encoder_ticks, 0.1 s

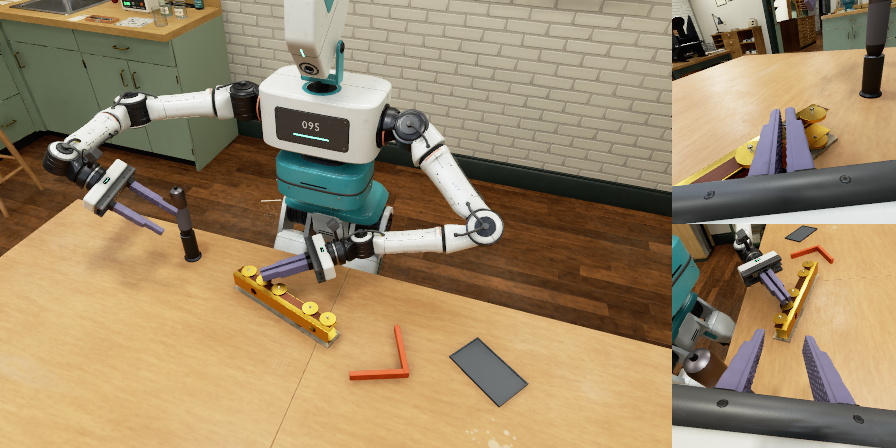R joints 85 64 -80 78 -38 90 -66, 459 -251 215, -15 81 -56, 97 0 -26, 50. L joints 46 52 -91 125 -49 -23 -81, 421 -15 81, 57 -80 -17, -82 -58 -2, 6. Torso joints 283. Base. Camera 1102 401 895, -73 -25 -64, -34 94 2
3015,2780,1133,2937,1620,3070,1292,50,2569,2637,1012,3465,1491,1783,1124,6,283,0,0,2048

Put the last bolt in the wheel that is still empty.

3016,2779,1132,2937,1619,3071,1294,50,2565,2636,1014,3461,1485,1785,1127,0,283,0,0,2048
